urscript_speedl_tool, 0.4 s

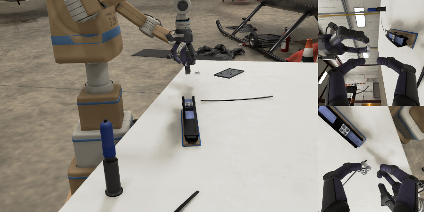R 80 381 1401, 0 100 -1, -64 0 77, 40, tips 0 -29 131, 0 28 131. L 102 384 1447, 2 0 -100, 0 100 0, 24, tips 0 21 130, 0 -20 131. Base. Camera 558, -2 37 93, 100 6 0

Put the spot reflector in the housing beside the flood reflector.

speedl(in_tool([0.000, 0.000, 0.000, 0.00, 0.00, 0.00]), a=5) # right
rq_move(175) # right
set_thumb([0.000, 0.000, 0.000]) # right
set_index([0.000, 0.000, 0.000]) # right
speedl(in_tool([0.000, 0.000, 0.000, 0.00, 0.00, 0.00]), a=5) # left
rq_move(207) # left
set_thumb([0.000, 0.000, 0.000]) # left
set_index([0.000, 0.000, 0.000]) # left
set_base([0.012, 0.037, 0.000])
